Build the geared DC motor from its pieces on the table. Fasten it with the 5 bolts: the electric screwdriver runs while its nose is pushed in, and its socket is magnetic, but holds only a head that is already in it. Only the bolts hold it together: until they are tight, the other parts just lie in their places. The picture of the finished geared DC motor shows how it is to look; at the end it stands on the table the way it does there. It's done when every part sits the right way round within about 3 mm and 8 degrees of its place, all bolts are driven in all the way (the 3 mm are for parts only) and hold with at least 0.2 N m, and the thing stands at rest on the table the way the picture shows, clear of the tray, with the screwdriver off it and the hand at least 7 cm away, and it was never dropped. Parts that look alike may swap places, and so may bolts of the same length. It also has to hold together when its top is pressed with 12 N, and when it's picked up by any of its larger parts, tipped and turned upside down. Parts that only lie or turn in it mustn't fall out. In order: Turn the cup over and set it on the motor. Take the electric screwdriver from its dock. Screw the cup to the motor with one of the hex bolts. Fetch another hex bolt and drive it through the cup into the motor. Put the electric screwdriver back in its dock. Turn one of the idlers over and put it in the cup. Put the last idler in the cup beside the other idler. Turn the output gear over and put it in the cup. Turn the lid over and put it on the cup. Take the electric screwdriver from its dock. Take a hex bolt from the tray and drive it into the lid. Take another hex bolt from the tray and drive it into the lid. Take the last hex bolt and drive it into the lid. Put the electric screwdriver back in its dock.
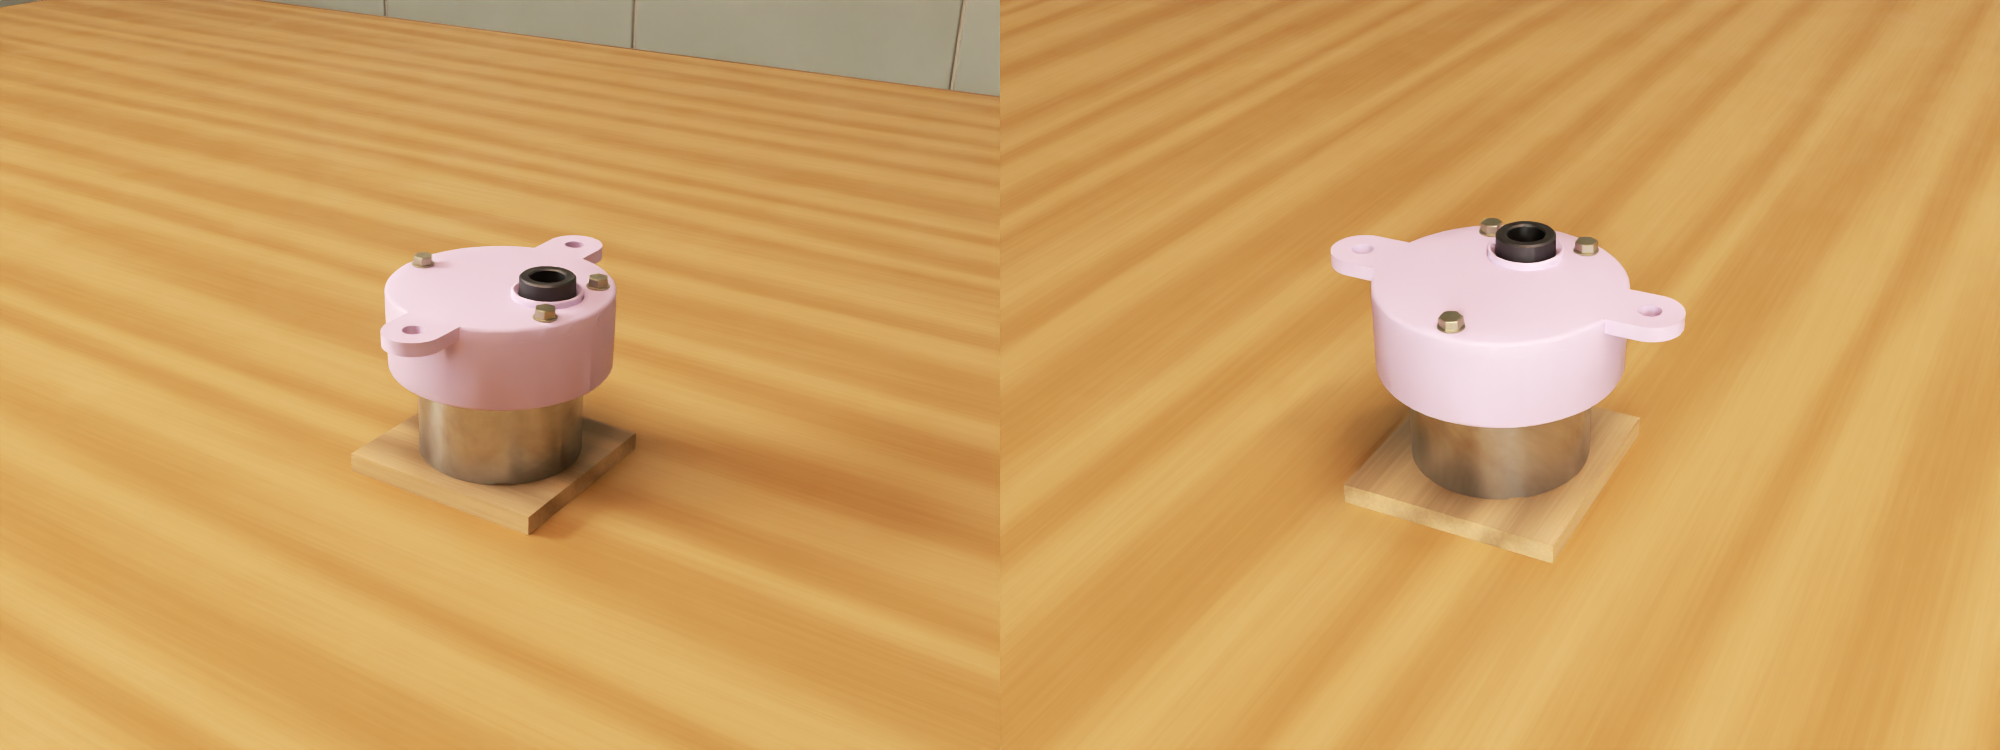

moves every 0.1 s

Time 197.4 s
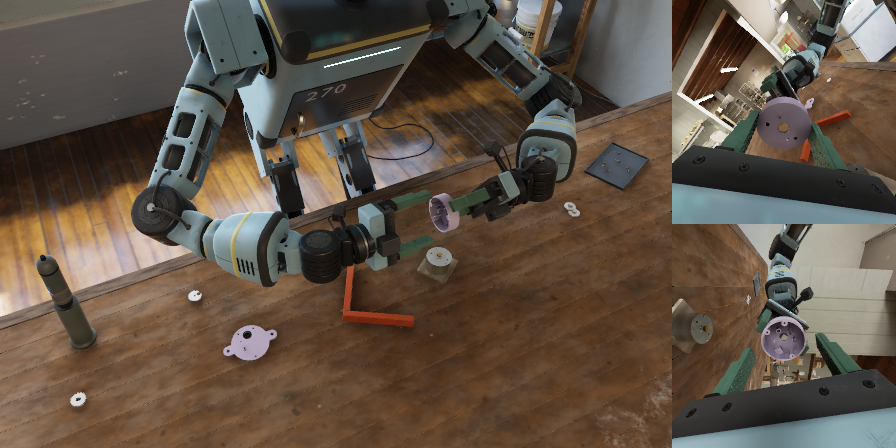C545 R545696447590501545489404524085e424701451 L550697450411499455477586545067e625701547

hold
hold
hold
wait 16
R502500501500501500503
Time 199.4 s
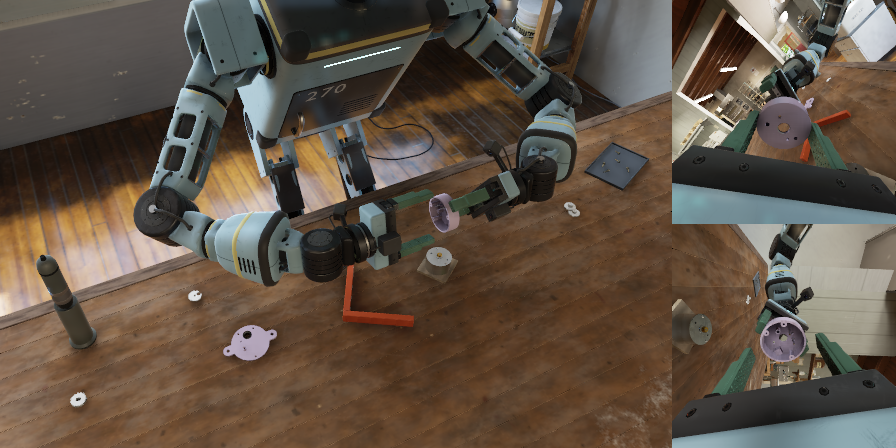C545 R545696448590501544489403524085e424702451 L550697450411500455477586545067e625701547

R507501502
R511501504500501500491
R512500504500501501500
R511500505500501501497
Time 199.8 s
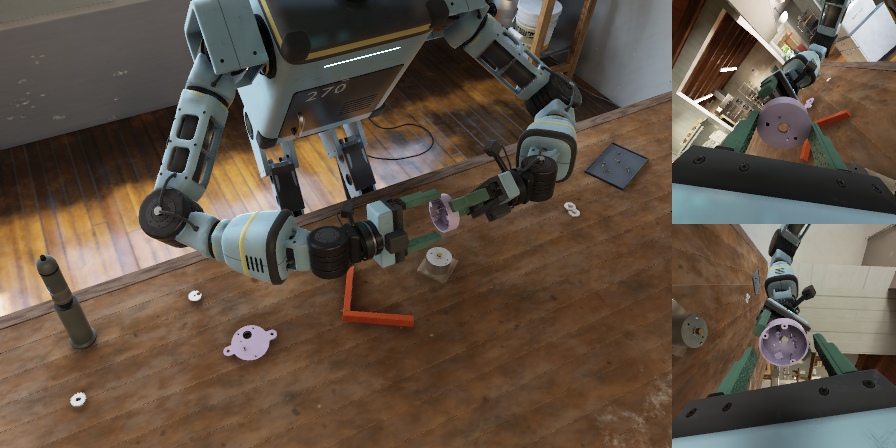C545 R549697449590501543490403524079e426702451 L550697450411500455477586545067e625701547

R510500505
R507500503
R503500501
hold
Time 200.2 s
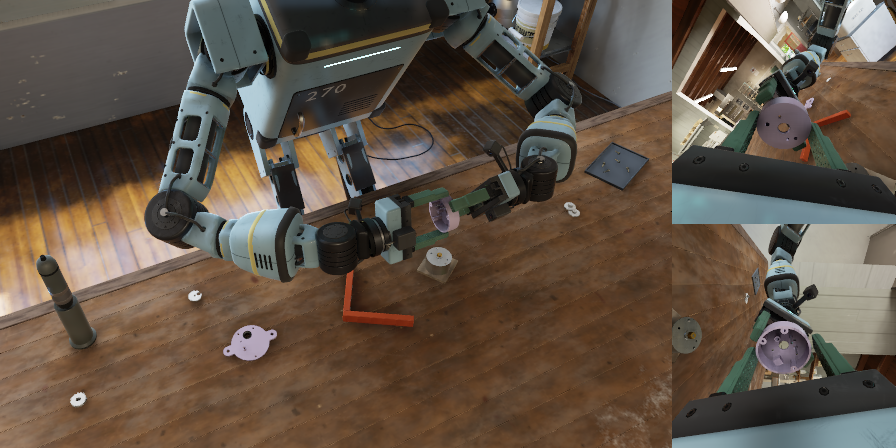C545 R552697451590501543490403524076e429702450 L550697450411500455477586545067e625701547

R500500500500500500460
R500500500500500500460
R500500500500500500490
R500500500500500500490
R500500500500500500490
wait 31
L500500500500500500514
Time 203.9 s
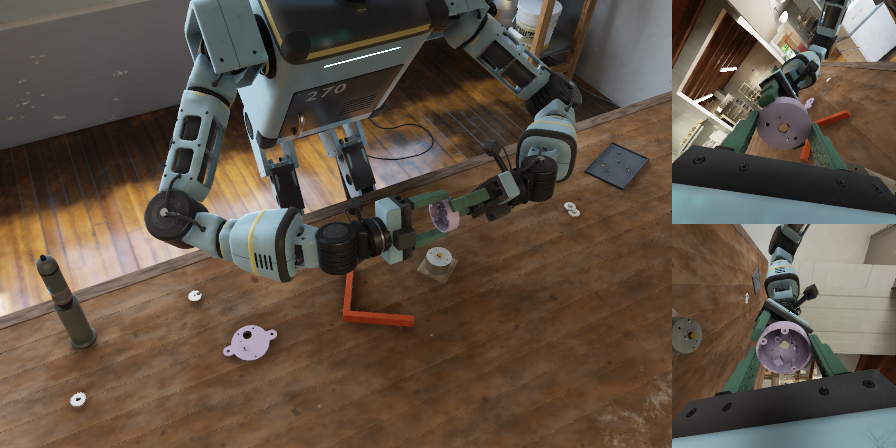C545 R552697451590501543490403524067e429702450 L550697450411500455477586545067e625701547

L500500500500500500512
hold
hold
L503500501
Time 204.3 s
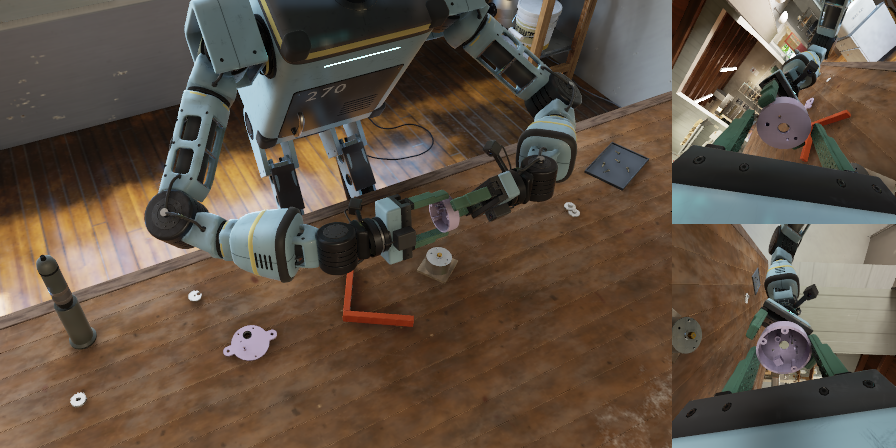C545 R552697451590501543490403524067e429702450 L550697450411500455477586545079e625701547

L510500504
L519500509
L529500515e511493520
R501500501498499500500 L534502519502500497500
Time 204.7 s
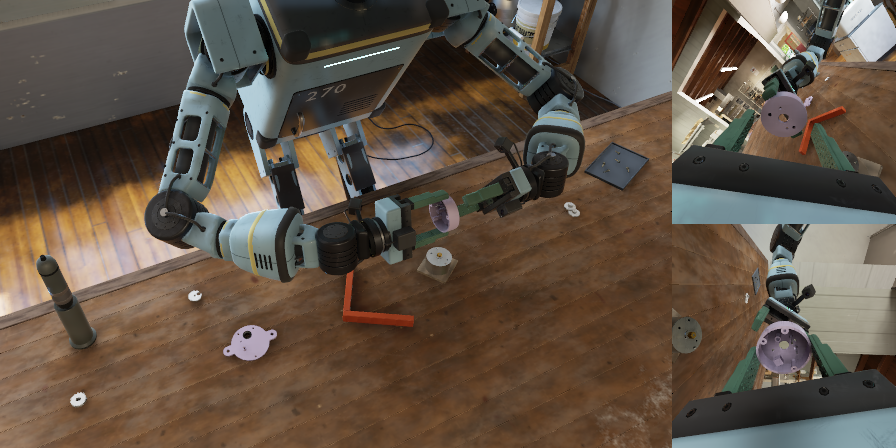C545 R552697450590501543490403524067e429702450 L558697454411500455477586545079e628700553

R502502502494498502500 L532503519504500492500
R502504502489498504500 L526505517506501487500
R503505503485497505500 L519506515507501485500
R503506503483496506500e504479487 L515506513508500484500
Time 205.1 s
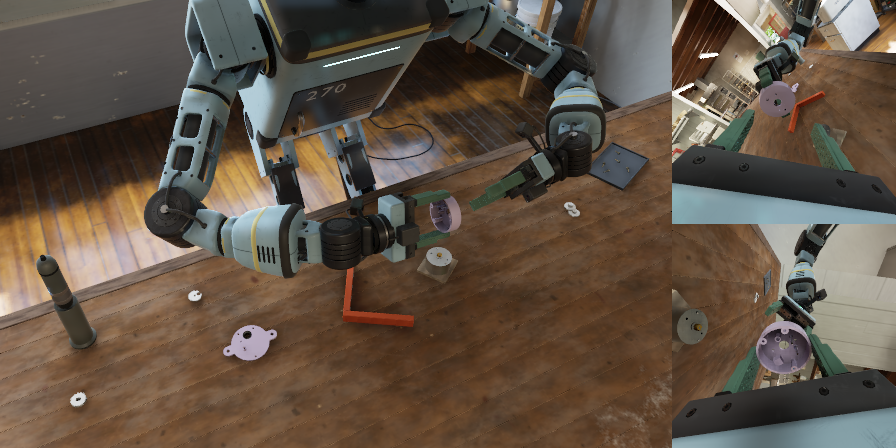C545 R553698452589512545493408538067e430698448 L569699462412518456492585552079e635690561

R504506503483496506500 L514506513508500484500
R503506502483496506500 L515506513508500484500
R503506503483496506500 L515506513508500484500
R503506503482496506500 L515506513508500484500
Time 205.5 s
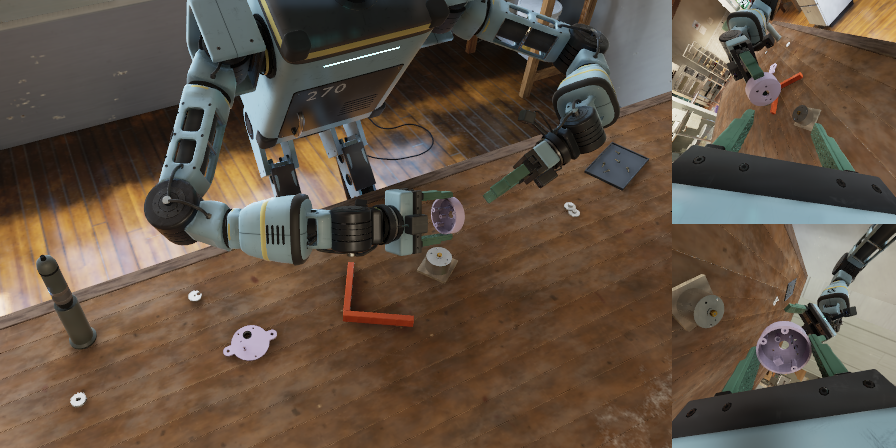C545 R554701453584531544498420560067e432690443 L576702467420544459511578562079e640679564

R503506503483495507500 L515506513508500483500
R503506503483494507500 L515506512508500483500
R503506503484494506500e511480492 L515506512508501484500e503481499
R503506503484493506500 L516506513509500484500
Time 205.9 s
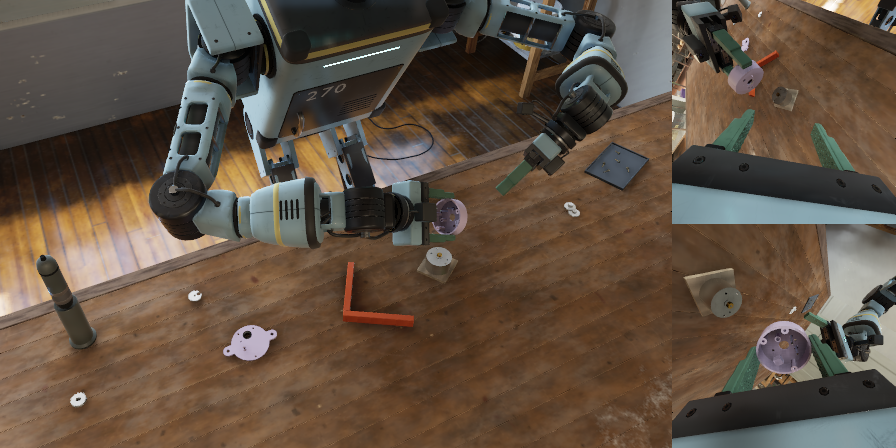C545 R556704454577550541499438579067e437682439 L582704473433567467529564571079e641671565

R502506503484492507500 L517505513508500484500
R503506503485492507500 L516505513508500484500
R503505503485492507500 L516504513508500484500
R502505503485491507500 L516504513508500484500
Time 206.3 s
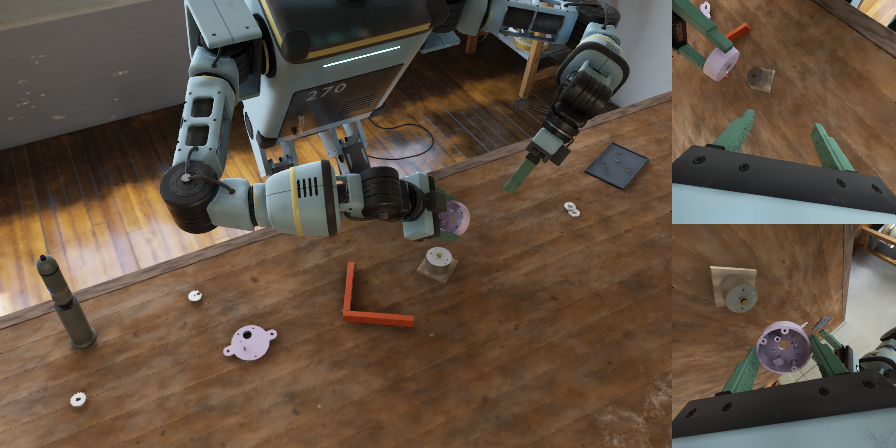C545 R557706456566566536493458590067e443675437 L589706479452584476542546578079e642666565

R502505502486490508500 L517504514508501484500
R502505502486490508500 L517503514508500484500
R502505502487490508500 L517503514508500483500
R502505502487489508500 L516503514508500483500
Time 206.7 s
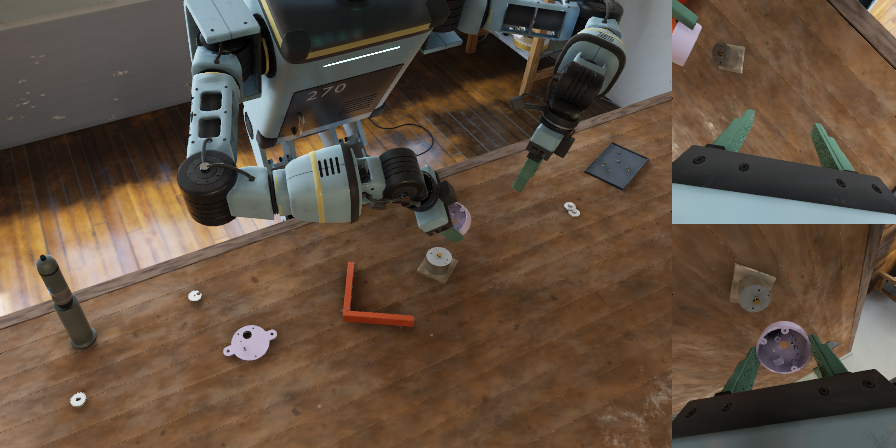C545 R558709457553580529483476596067e451669436 L597708485474596487551525582079e642662563

R502505503488488508500 L516503514508500484500
R502504503488488509500e522484501 L516502513508500485500
R501504502489488509500 L514501510507500487500
R501504502489488509500 L510501507505500491500
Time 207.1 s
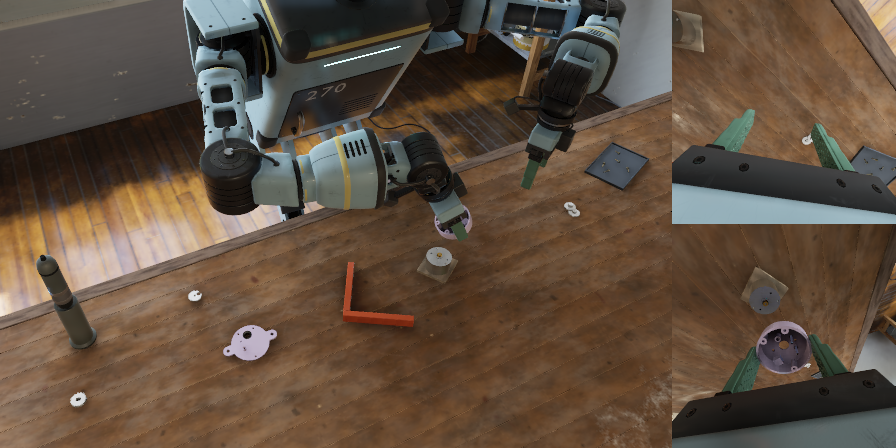C545 R558710458537590522467491594067e461663437 L604709491496600498554504584079e642660560

R501505502490487509500
R502504502491487509500 L501500501
R502504502491487510500
R502503502491487510500
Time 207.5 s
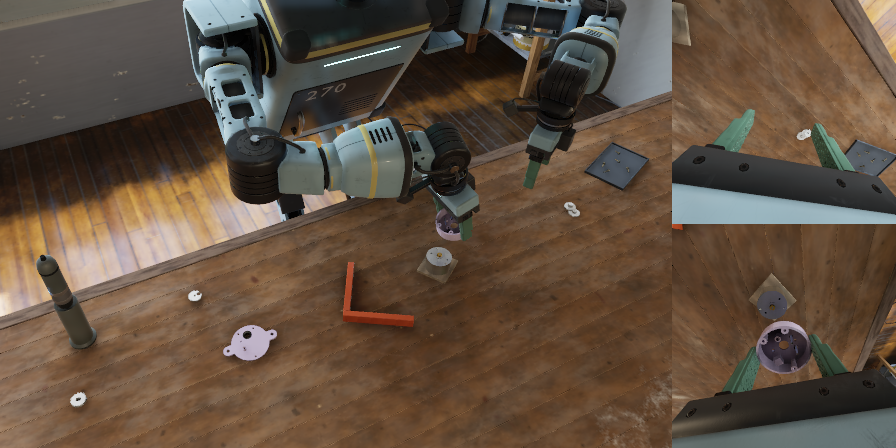C545 R559713459521597514450498586067e471659439 L605709491499600500554500584079e642660559

R501503502491487510500 L500500500500500499500
R501505502491487510500e524489509
R501509502492487510500 L500500500500500500500e500497500
R502513501493489508500
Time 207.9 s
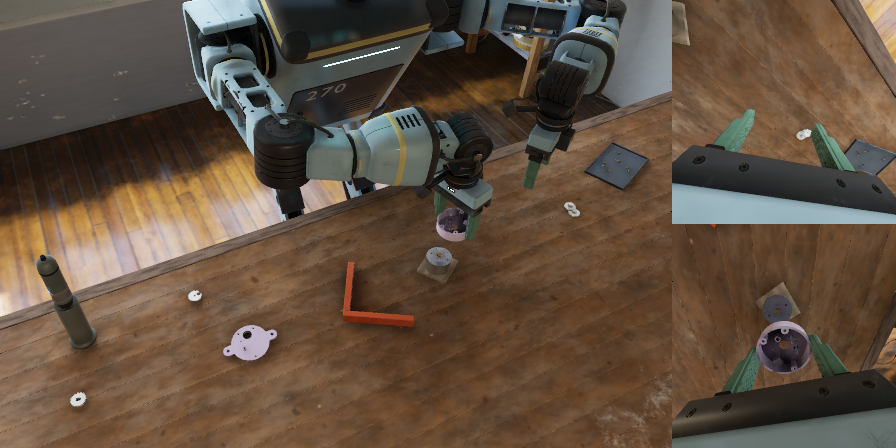C545 R559715459504600504434500575067e482655443 L605709491500600500554500584079e642659559

R501516500496494504500
R500515501
R499508500500500500500
hold
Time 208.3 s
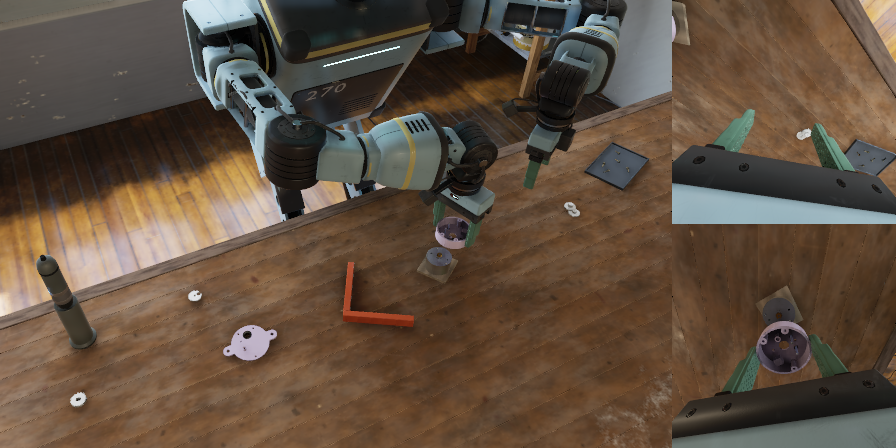C545 R560721460500600500430500571067e484657444 L605709491500600500554500584079e642659559

hold
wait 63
R497501497
R492503492501500500500
R488506488
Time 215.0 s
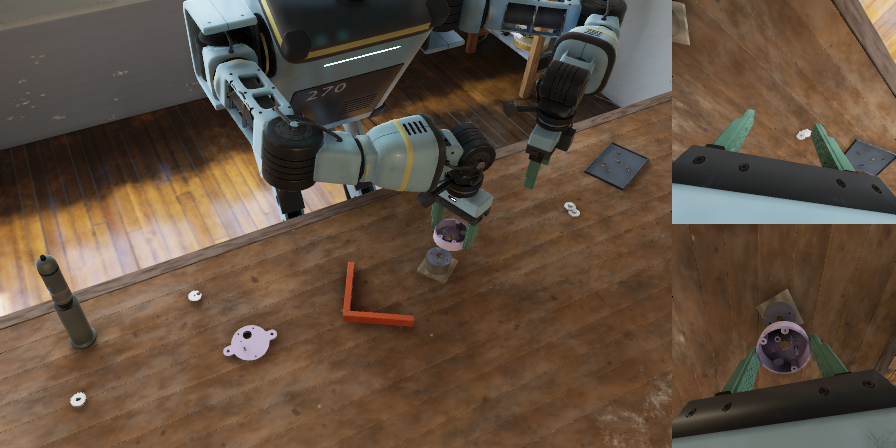C545 R558721458500600501430499571067e483657443 L605709492500600500554500584079e642659559

R486508486501499500500
R489510489501500500500
R494511495501500500500
R498508498
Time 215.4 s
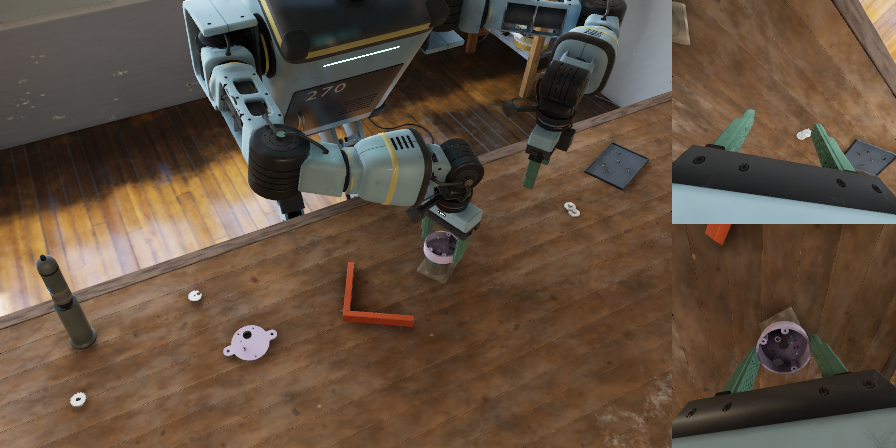C545 R554725454500600503430498571067e478660441 L605709491500600500554500584079e642659559

hold
hold
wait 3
R500501500
R500504501
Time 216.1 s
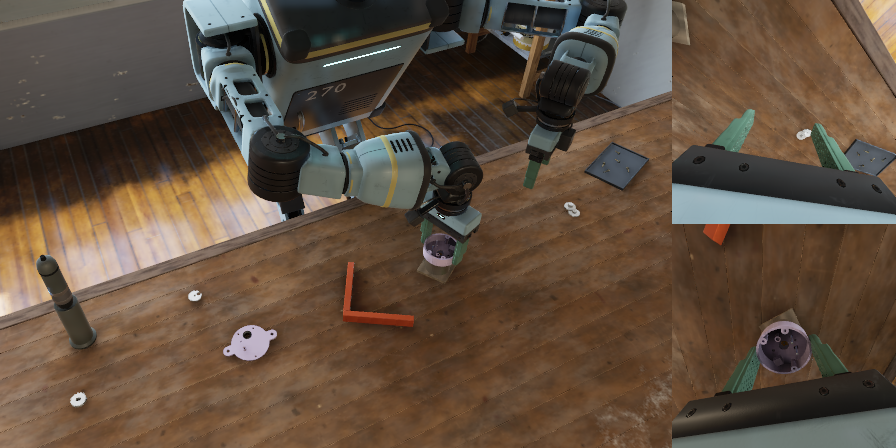C545 R553726453500600502429498571067e478660441 L605709491500600500554500584079e642659559

R500506501
R500506500e500500500
R500505500
R500503500
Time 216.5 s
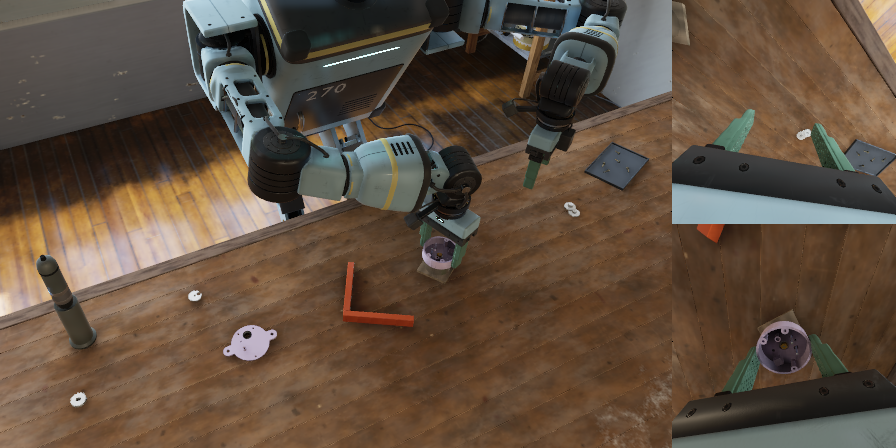C545 R553729453500600502430498571067e478661441 L605709491500600500554500584079e642659559

hold
L500500500
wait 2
R500502500500500500514
R500502500500500500512
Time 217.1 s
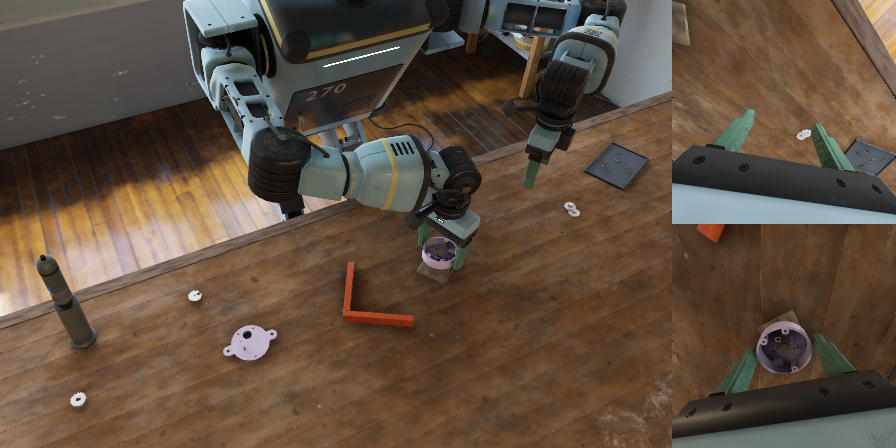C545 R553729453500600502430499571080e478661441 L605709492500600500554500584079e642659559

hold
hold
hold
R500495500
R501488501
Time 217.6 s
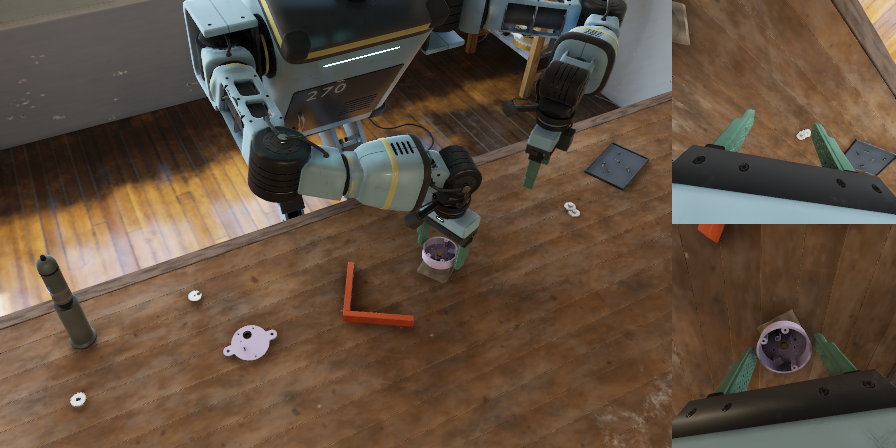C545 R553728453500600502430498571079e478661441 L605709491500600500554500584079e642659559

R500484500
R500485500
R500491499
R500497500
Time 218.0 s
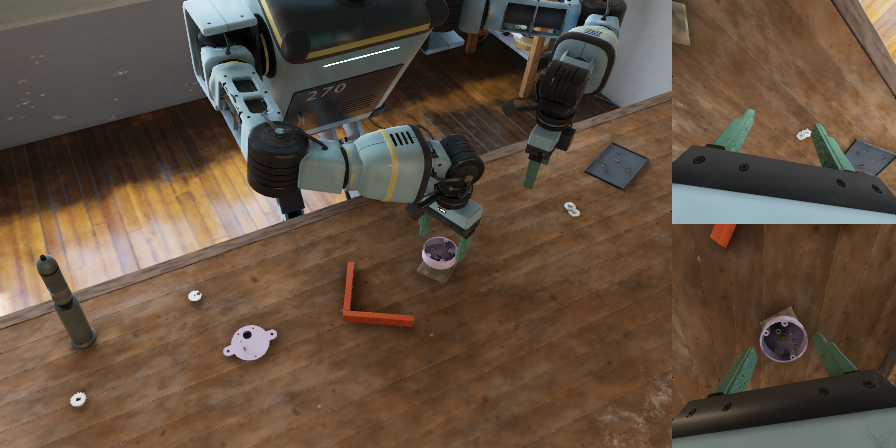C545 R554723453500600502429499571079e478658441 L605709492500600500554500584079e642659559

hold
hold
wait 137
R500495500 L503501503500497500500
R500487499 L508501507500491500500
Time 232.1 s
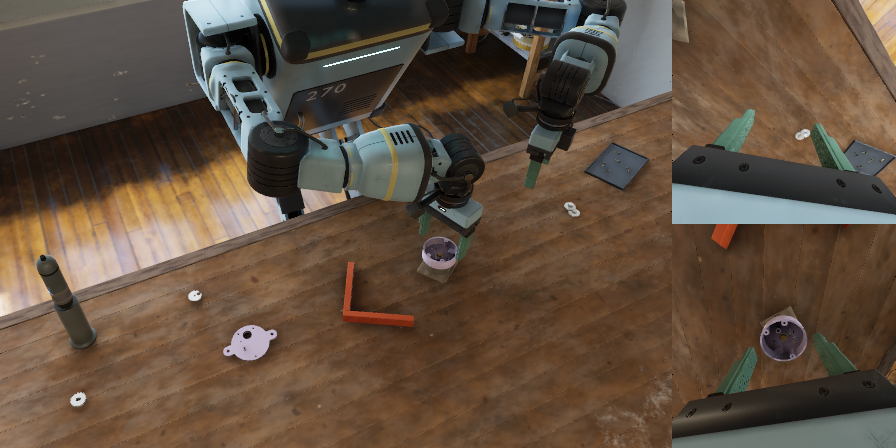C545 R553721453500600502429498571079e478658441 L606709492500600500551500586079e642659560

R496476499 L513502510500486500500
R490466499500500499497e488480496 L516502512500483500500
R477469498500501500507 L517503514500482500500e503499521
R464480497500501500506 L517502515500482500500
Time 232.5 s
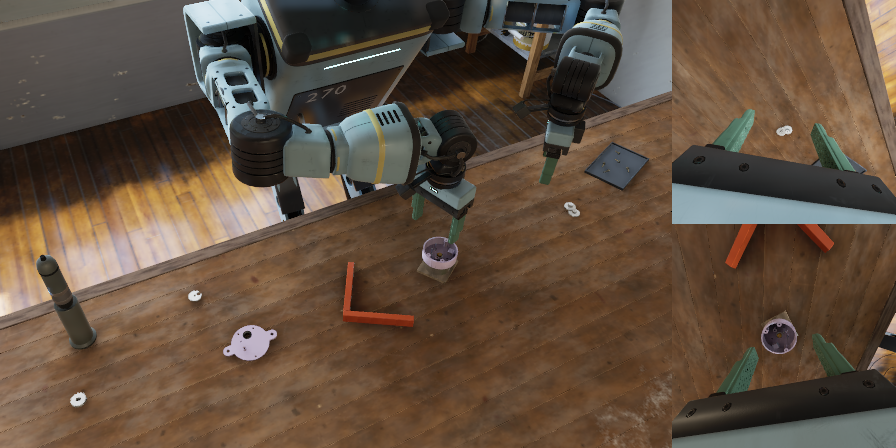C545 R546709453501600502430499571076e472651439 L613710498500600500527500596079e643659567

R455488496 L518502514500481500500
R452490496501501501500e454492493 L518503514500481500497
R452490496501501501500 L518504514500481500507
R453489496500501501495 L518504514500482500495
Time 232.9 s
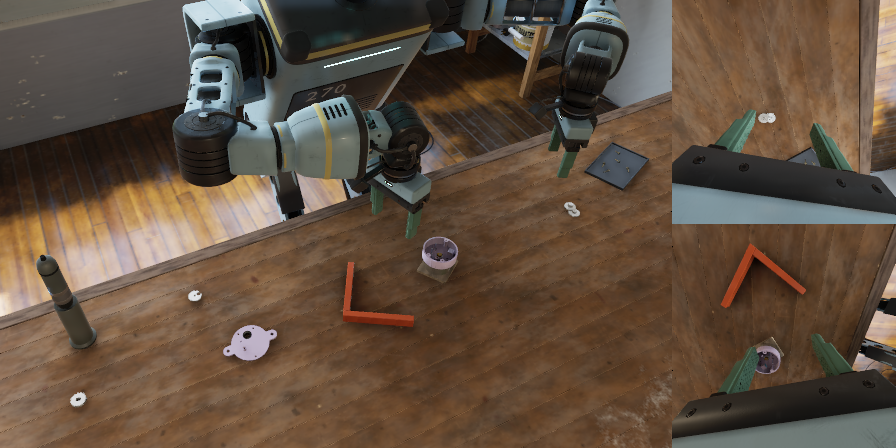C545 R526704451501600502431499572069e452648436 L620712504499600500499500600074e643659577

R452490496500501501500 L518504514500482500500
R452489496500501500500e452495505 L518503514500481500494
R453489496500501500500 L518504514500481500500
R453489496500501501496 L518504514500481500492
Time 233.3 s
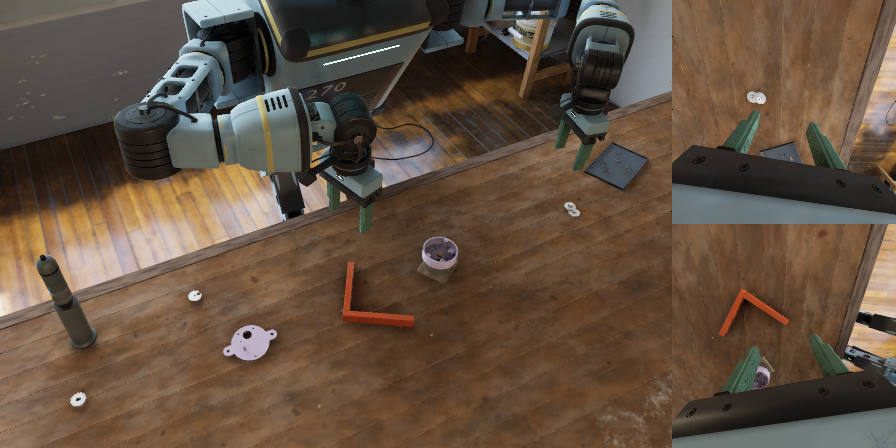C545 R505699449501600501432500574065e430646437 L628713510499600499471500596059e642658586

R453490496501502501500 L518504514501482500500
R453489495 L518503514500482499489
R453490494500501501500e454499520 L517504514500481499500
R453490493500501501497 L517504514500481500489
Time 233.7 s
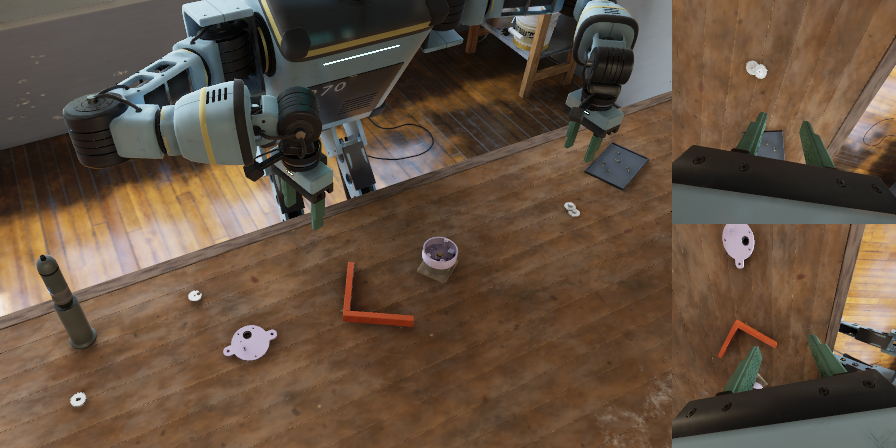C545 R484695446501600502434499575062e410646445 L636715517500600500445500583040e641658593

R454489492500501501507 L518505514500481500500
R454490491500501500500 L518505514500481500492
R454489489500501500500 L518505514500482500500
R453489488500501501500 L518505514500482500493
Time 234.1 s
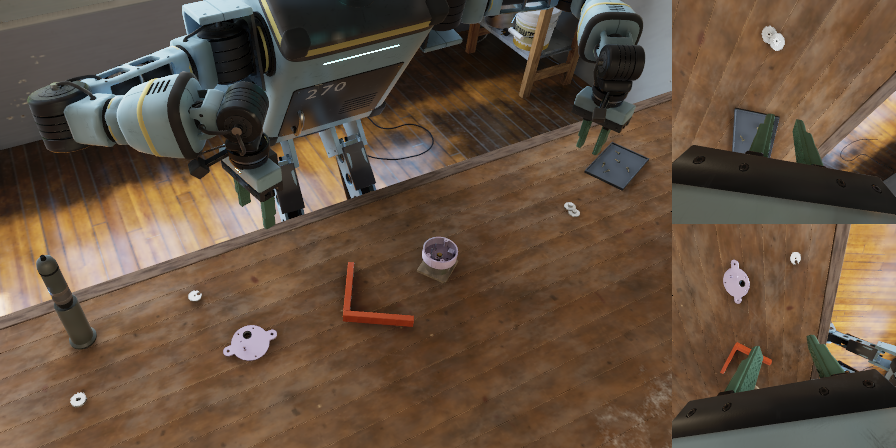C545 R464690442501600502435499576062e391649456 L644717523500600499424500565021e639658599

R454489487499502501500 L518505514500481500500
R455489487499502501503 L518505514500481500495
R455488485 L518505514500482500500
R455488484500501500495 L518506514500482500497e496503510
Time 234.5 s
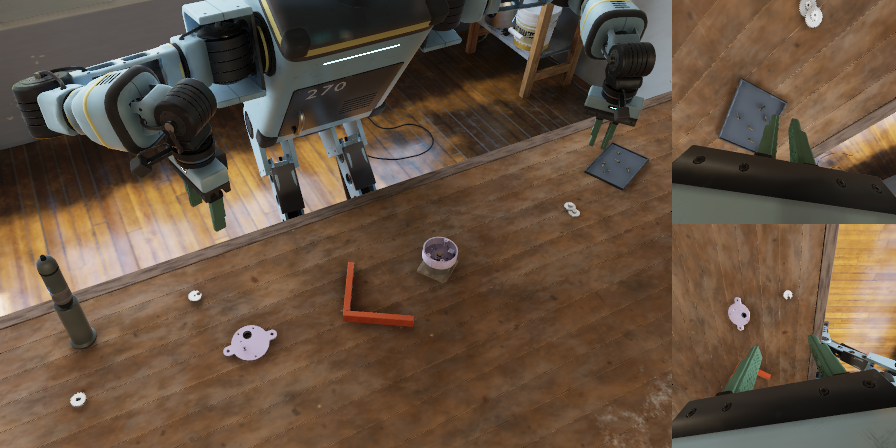C545 R444685435501600501436500577065e380652469 L652720529500600499409500541012e638657604

R456489483 L517506514500481500500
R456488482500501501500 L517506514500481500500
R457488480500502501500 L518506514500481500500
R458490480 L517507514501482500500
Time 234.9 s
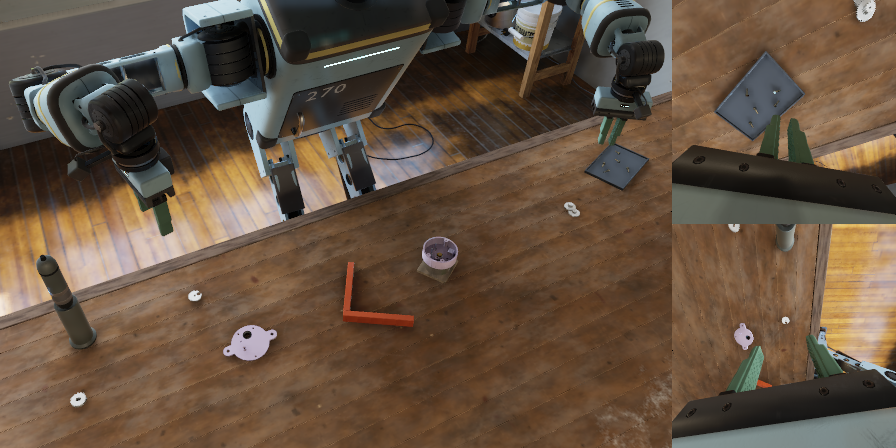C545 R425680427501600501438499578060e375655476 L659722535499600499401499513012e636658608

R466492483499501501500 L514505512501485499500
R477495489 L509504508500490499503
R486496493 L506503505500494500500
R489497494 L505502503500495500500
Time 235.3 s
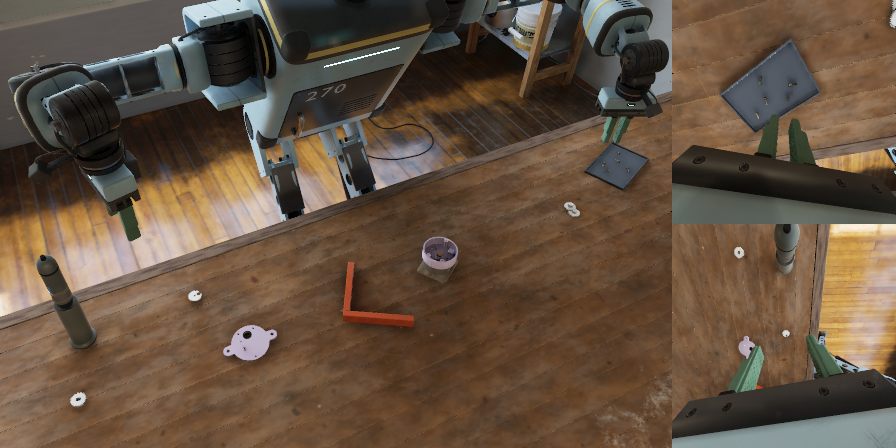C545 R416677422500600501438500579060e374655478 L663724539500600500400500498015e635657610

R488497494500501500500 L505501503500495500496
R488497494 L505501504500495500500
R488497494 L505502504500495500500
R488497494e499496502 L506502504500494500500
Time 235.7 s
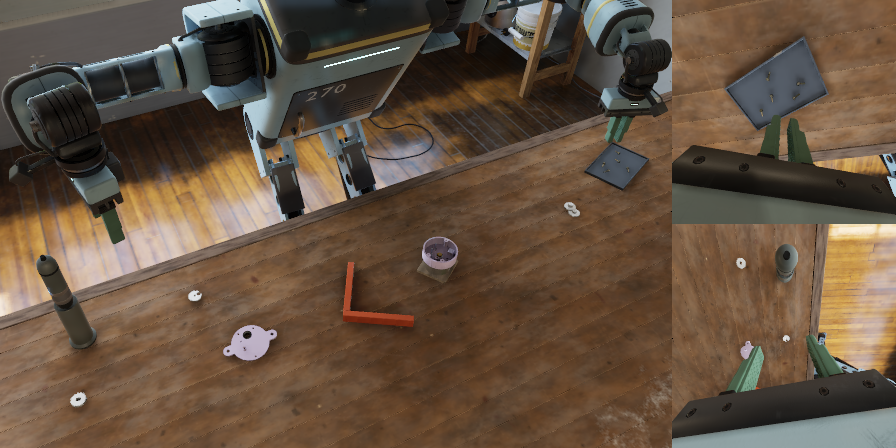C545 R410676420501600501439500579060e373655478 L665725540500600500400500490011e635657610

R487496493 L506502505500494500500e499501502
R486497493e499495502 L506503505500494500500
R486497494 L505503505500494500500e499503502
R486496494499501500500e499493503 L505502504500494499500
